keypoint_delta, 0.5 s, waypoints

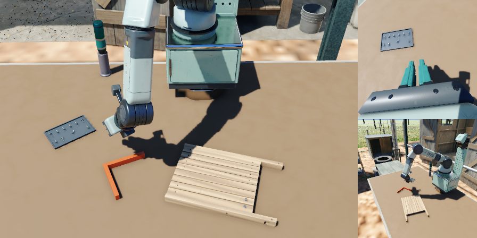R -209 826 877, -43 73 53, 78 0 63, 13. Camera 915, 0 67 74, 100 0 0

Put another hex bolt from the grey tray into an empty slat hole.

R390579562470442535469442535
